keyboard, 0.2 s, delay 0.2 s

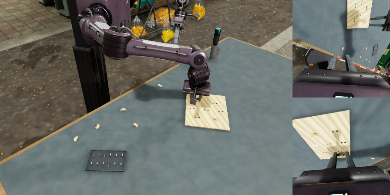R 225 679 822, 14 90 41, -97 4 23, 26. L 159 559 1151, -15 87 -46, -27 -49 -83, 26. Base. Camera 772, 0 64 77, 100 1 0

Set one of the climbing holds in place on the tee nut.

R> d4 f14 s14 k8 j3 x3 L> a7 r13 w27 i9 l3
